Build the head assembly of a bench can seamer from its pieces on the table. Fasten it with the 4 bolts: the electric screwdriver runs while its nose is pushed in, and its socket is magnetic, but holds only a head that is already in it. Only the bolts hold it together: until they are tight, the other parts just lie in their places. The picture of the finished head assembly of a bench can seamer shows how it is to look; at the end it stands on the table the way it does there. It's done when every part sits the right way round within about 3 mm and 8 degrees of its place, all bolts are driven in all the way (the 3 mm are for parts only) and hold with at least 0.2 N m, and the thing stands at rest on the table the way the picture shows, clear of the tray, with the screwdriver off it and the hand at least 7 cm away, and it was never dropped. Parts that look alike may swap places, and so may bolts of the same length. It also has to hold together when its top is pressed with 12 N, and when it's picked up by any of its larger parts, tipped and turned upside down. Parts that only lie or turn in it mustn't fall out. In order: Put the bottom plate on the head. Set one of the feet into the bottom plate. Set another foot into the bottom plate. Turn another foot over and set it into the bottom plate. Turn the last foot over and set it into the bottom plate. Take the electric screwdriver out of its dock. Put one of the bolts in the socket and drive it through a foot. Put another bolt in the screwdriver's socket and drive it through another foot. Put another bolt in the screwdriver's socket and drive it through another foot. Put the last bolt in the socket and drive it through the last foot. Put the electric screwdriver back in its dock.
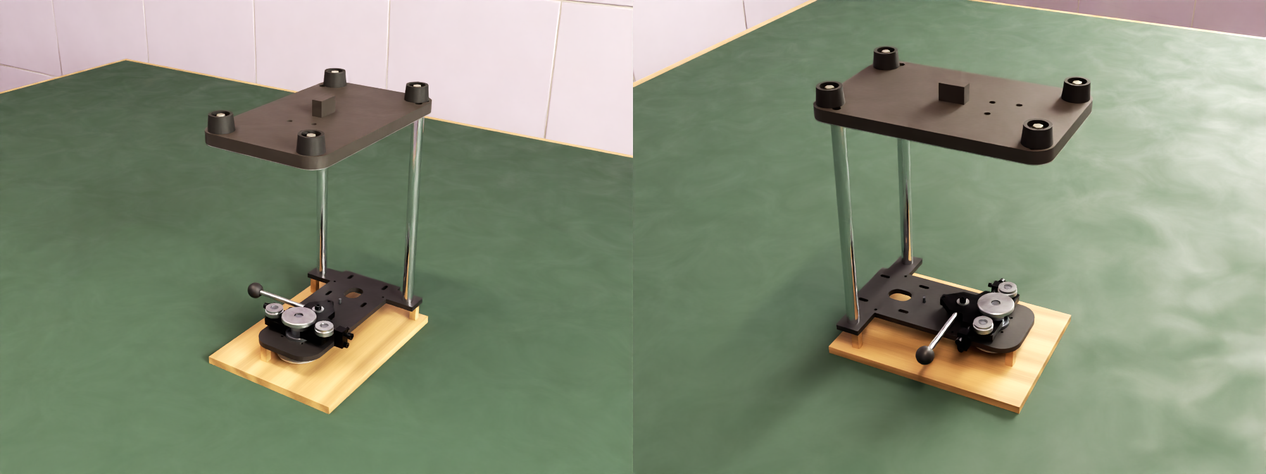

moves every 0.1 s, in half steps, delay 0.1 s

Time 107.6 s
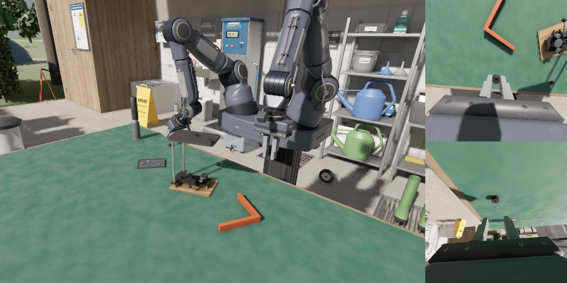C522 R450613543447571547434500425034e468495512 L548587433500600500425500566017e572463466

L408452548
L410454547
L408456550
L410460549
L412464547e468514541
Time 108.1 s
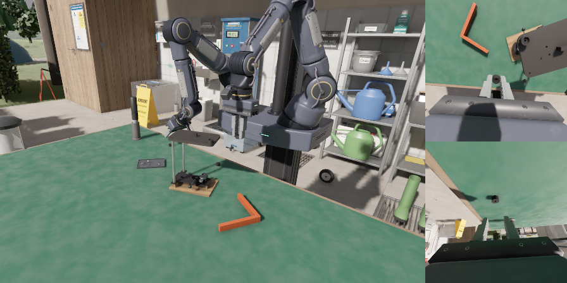C522 R450613543447571547434500425034e468495512 L523575445500600500425500566017e567462480

L425476542
L443492532
L469502519
L489504506
hold
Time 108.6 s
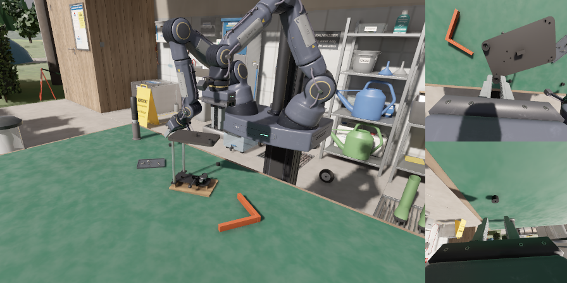C522 R450613543447571547434500425034e468495512 L508572454501600500425500566017e560465488

hold
hold
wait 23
L502504502
L505518503
L505526503
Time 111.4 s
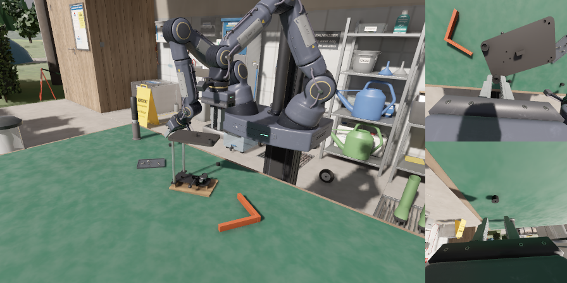C522 R450613543447571547434500425034e468495512 L508573454500600500425500566017e560466487

L504522501
L504514501
L502510502
L502506500
L502502500
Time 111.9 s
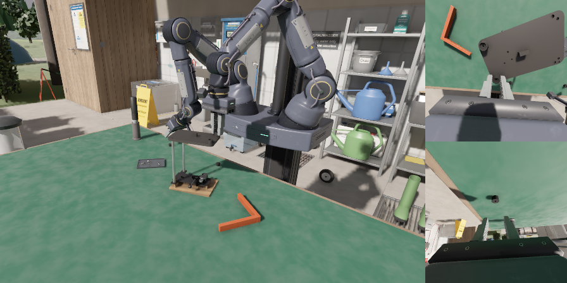C522 R450613543447571547434500425034e468495512 L508578454500600500425500566017e557467487

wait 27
L504502501500500500517
hold
hold
hold
hold
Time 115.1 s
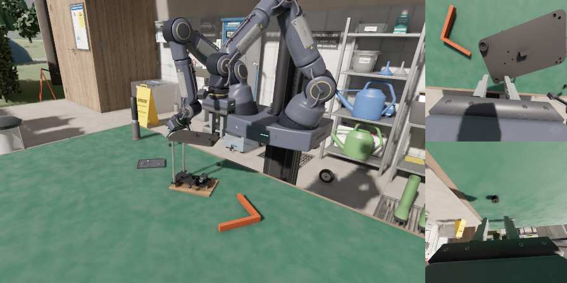C522 R450613543447571547434500425034e468495512 L508578454500600500425500566034e557467487

L502488502
L502472502
L502464500
L500464498
L500476500
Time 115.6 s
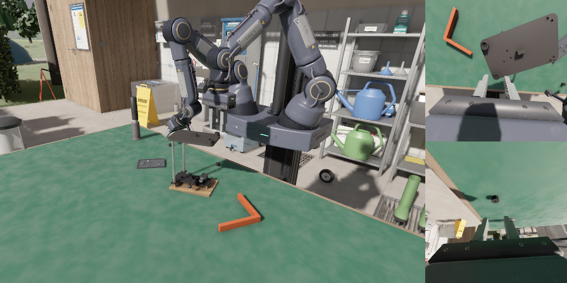C522 R450613543447571547434500425034e468495512 L508573454500600500425500566034e560466487

L502488502
hold
hold
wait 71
R502502500
R502518498
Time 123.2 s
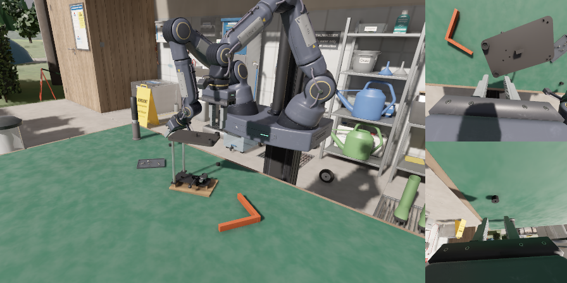C522 R450613543447571547434500425034e468495512 L508571454500600500425500566034e561465488

R503534495
R505540495
R505536497
R504528499
R504524501
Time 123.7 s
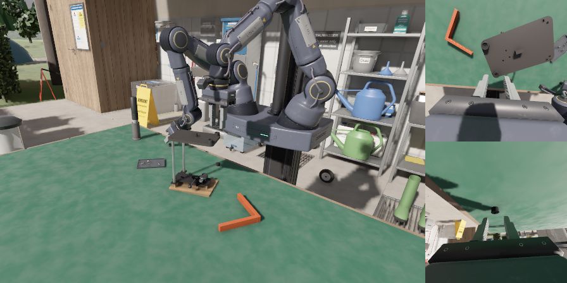C522 R450621542447571547434500425034e466503508 L508571454500600500425500566034e561465488

R504514501
hold
hold
R502498500502500500465
hold
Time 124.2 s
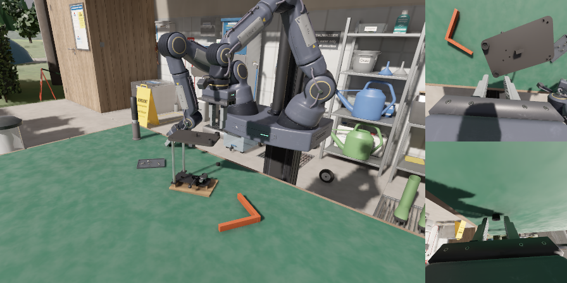C522 R450624542447571547434500425034e464507507 L508571454500600500425500566034e561465488

R502500500500500500500
hold
R502498502
hold
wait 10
R502494500 L502498500502500502503
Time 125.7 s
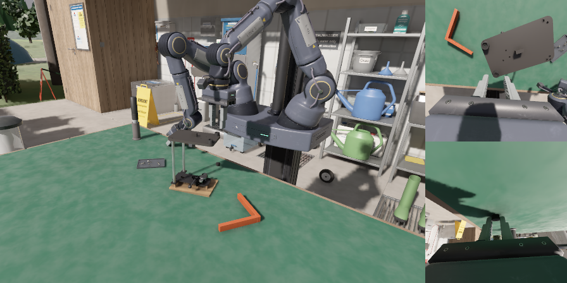C522 R450624542447571547434501425017e465507507 L508571454500600500425500566034e561465488

R506474489495500495500 L498492502511500512500
R515448474489500488500 L493484507521500524500
R528428457479500478500 L493474514532500536500
R539420443473500469500 L490468519538500543495
R543418432468502464500 L490464519540500547500e567488417
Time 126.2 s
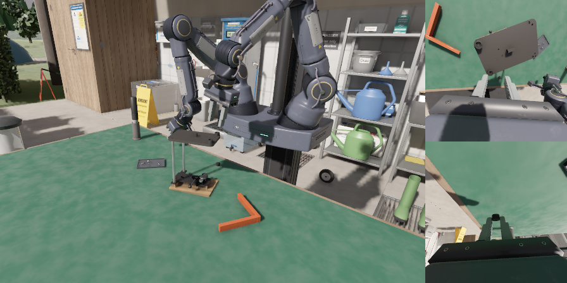C522 R454613536456581539434500425017e469492514 L506568456481597517428475564037e568462478

R543420424468500462500 L487462517543500548500
R541422424466500462500 L487460517543500548500
R541420424466500462500 L488458519543500548500
R544418426466500462500 L488458521543500548500
R548416425467500460500 L488456519543500548500e510524441
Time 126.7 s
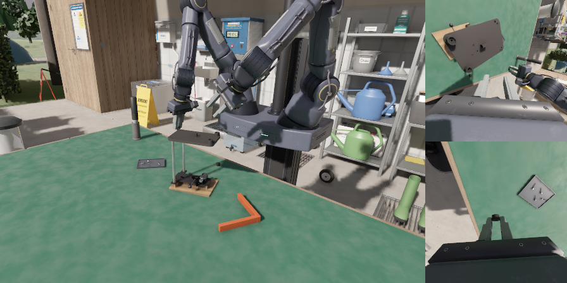C522 R465593517486598513434500425017e481468544 L503558461446569548449427546032e583461458

R549414422465500460500 L487456515543500548500
R549416422465500460500 L487456517543500548500
R547416421465500460500 L487458517542500546500
R547416421467500460500 L489462517538500543500
R547416421467500460500 L489472515530500535500
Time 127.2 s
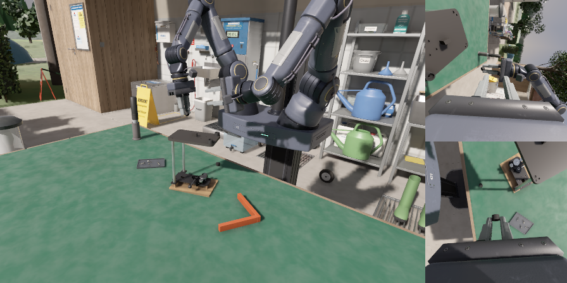C522 R477571497519597483434500425017e489463561 L499547465427519565486402513032e583469443

R549414420465500460500 L489482515521500524500
R549418420466500462500 L492490510511500512500
R546422425468500464500
R536434439475500470500
R528448456481500477500
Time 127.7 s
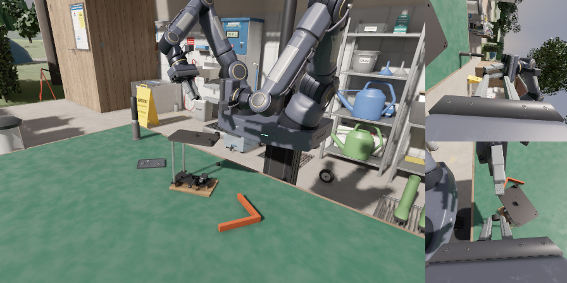C522 R488550477548577458434500425017e488464563 L496544467425500566501400500032e579476436

R516470478489500486500
R507490493
hold
hold
hold
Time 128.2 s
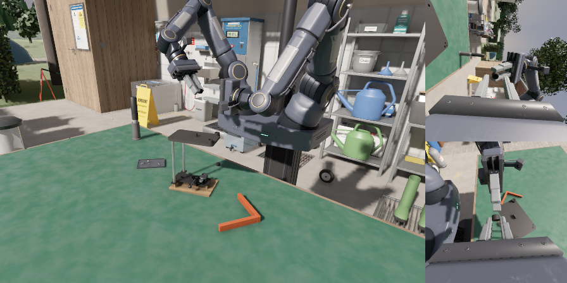C522 R491545473554570454434501425017e486465563 L496544467425500566500400500032e579476436

hold
hold
hold
R502498502
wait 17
L493500514
L483500528
L478500533
L481500524e480500510
L490498512
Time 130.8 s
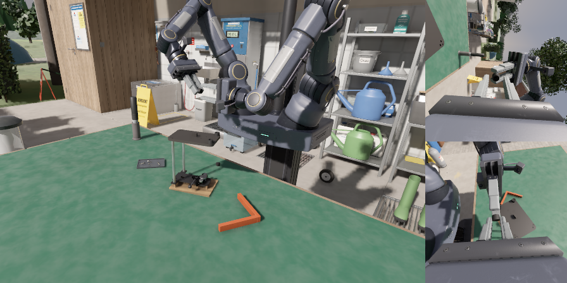C522 R491545473554570454434501425017e486465563 L493544471425500566500400500032e576476437

L497498505
hold
L502498502500500500468
hold
hold
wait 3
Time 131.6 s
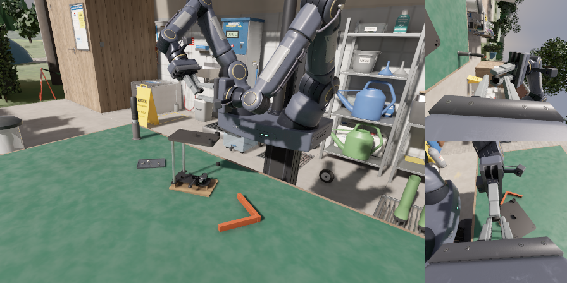C522 R491545473554570454434501425017e486465563 L491544473425500566500400500032e575476438

hold
hold
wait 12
R502500502500500502517
hold
hold
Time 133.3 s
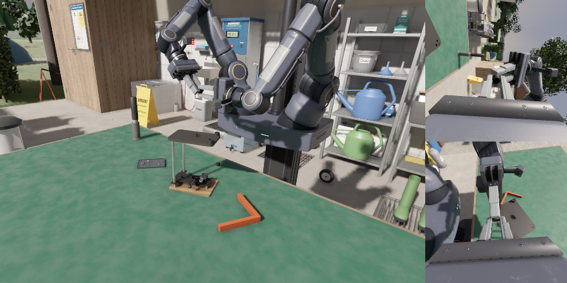C522 R491545473554570453434500425017e486465563 L491544473425500566500400500017e575476438

hold
hold
hold
R500496502
R495490503
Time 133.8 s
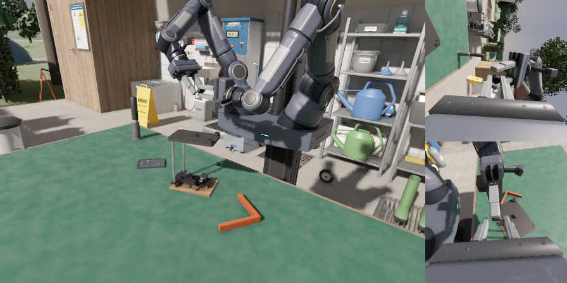C522 R491545473554570454434500425034e486465563 L491544473425500566500400500017e575476438

R489482506 L504500499
R484476511 L509500496
R483474516 L514502489497500496500
L510510478489500488500
R501494504 L497520468479500478500
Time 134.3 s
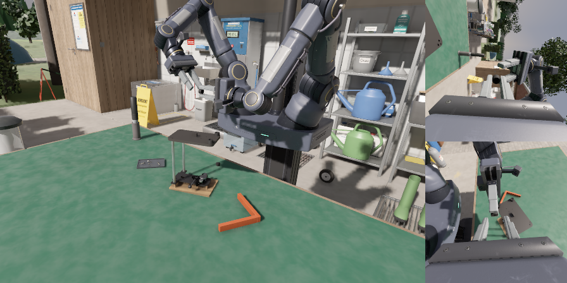C522 R487541475553571453434500425034e489464564 L493544472425501566499400501017e576475438

L479530466468500466500
L464534465460500455500
L459536468457500452500
L461534469457500452500
L461534469455498452500e446488573
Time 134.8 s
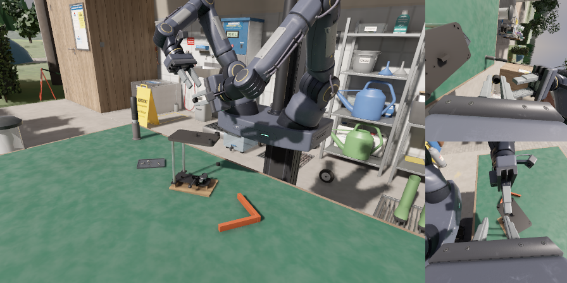C522 R487541475554571454434500425034e489464565 L488551464431536562473407524017e576469447

L461532467455498452500
L461532469457498452500
L465534468457498452500
L467536468457500452500
L469536470457500452500
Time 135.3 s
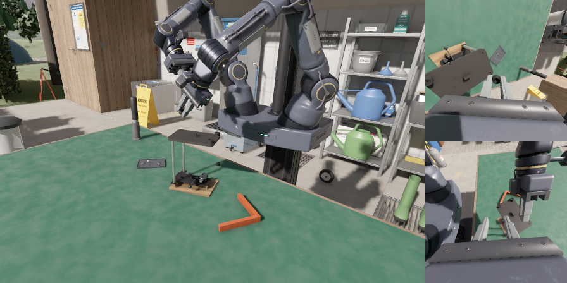C522 R487541475554571454434500425034e489464565 L477561454460585535436447556017e558470466

L474538471457500452500
L481538475463500459500
L488540482471500469500
L494534489482500481500
L499520494492500491500
